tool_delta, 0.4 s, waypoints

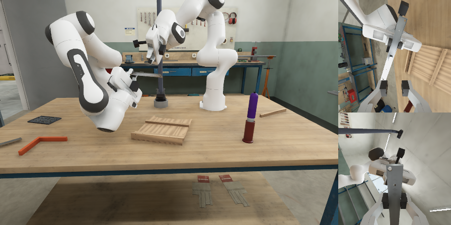R -166 133 904, 33 -71 62, -34 -71 -62, 18. L -91 70 949, -30 74 -60, 6 64 77, 24. Camera 1186, 0 33 94, 100 0 0

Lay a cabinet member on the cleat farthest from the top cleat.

R500500500500500500482 L503493503505502529500
